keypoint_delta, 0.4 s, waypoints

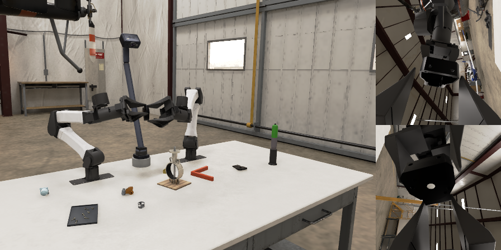R -194 174 1402, 97 -23 4, -22 -84 49, 40. L -182 199 1447, -71 -23 -67, 21 83 -52, 75. Camera 511, 0 17 99, 100 -2 0

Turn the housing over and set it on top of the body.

R500499501497492502502509493 L499501500496476513508520487
